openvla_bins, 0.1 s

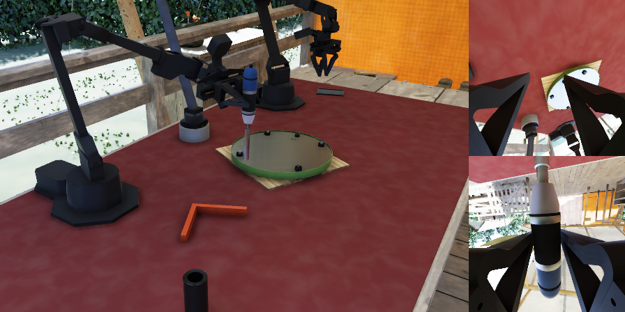R 37 -125 1014, 69 47 -55, 71 -30 63, 31. L 300 -284 1532, -9 99 9, 31 12 -94, 44. Camera 589, 0 -90 -43

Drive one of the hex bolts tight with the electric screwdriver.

132 121 144 129 120 124 103 128 128 128 128 128 128 170
